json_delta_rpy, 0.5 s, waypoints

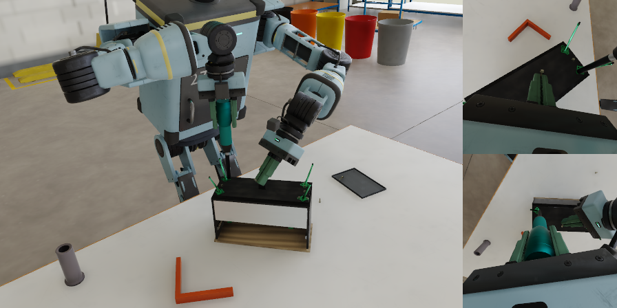R 396 -181 317, 2 -2 -100, 57 82 -1, 36. L 488 -147 177, -7 -67 -74, -100 10 0, 2. Base. Camera 1143 -685 716, -72 50 -48, 60 80 -7

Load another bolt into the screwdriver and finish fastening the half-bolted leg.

{"right": {"position": {"x": -1.0, "y": 0.3, "z": -5.2}, "rotation": {"roll": 0.3, "pitch": 0.0, "yaw": 0.0}, "grip": 0.00}, "left": {"position": {"x": -0.1, "y": 0.1, "z": -1.7}, "rotation": {"roll": 0.2, "pitch": 0.1, "yaw": 0.0}, "grip": 0.00}}
